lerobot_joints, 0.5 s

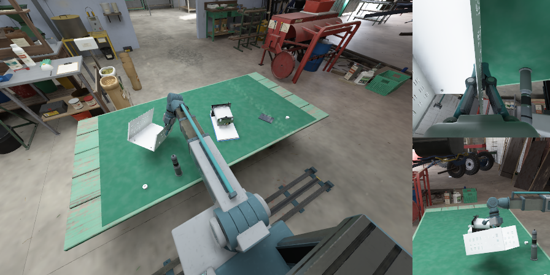R joints 2 94 111 66 27 -98 43, 671 79 155, -6 45 -89, -68 -67 -29, 0. Torso joints 580. Base. Head -28 50. Camera 24 133 806, 57 -31 -76, -47 -88 0
{"j1.pos": 2.1, "j2.pos": 94.3, "j3.pos": 111.3, "j4.pos": 66.1, "j5.pos": 26.9, "j6.pos": -98.3, "j7.pos": 43.0, "grip.pos": 0, "t1.pos": 580.0, "forward.pos": 0.0, "left.pos": 0.0, "turn_left.pos": 0.0, "pan.pos": -28.2, "tilt.pos": 49.5}

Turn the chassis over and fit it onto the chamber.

{"j1.pos": 12.3, "j2.pos": 91.5, "j3.pos": 104.7, "j4.pos": 60.2, "j5.pos": 45.9, "j6.pos": -98.8, "j7.pos": 49.8, "grip.pos": 0, "t1.pos": 580.2, "forward.pos": 0.0, "left.pos": 0.0, "turn_left.pos": 0.0, "pan.pos": -28.2, "tilt.pos": 49.5}
